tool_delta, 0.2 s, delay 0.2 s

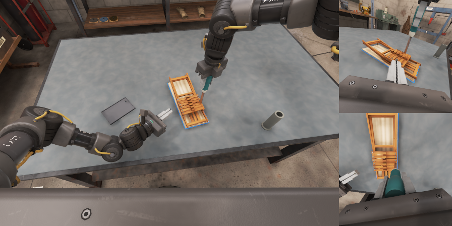R 158 507 467, 0 100 1, 87 0 50, 34. L -2 609 386, 69 18 70, 71 0 -70, 2. Base. Head 0 58. Camera 691, 0 85 53, 100 0 0

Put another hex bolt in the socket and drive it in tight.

R499500499500500500466 L500500501500500500498 B500500500
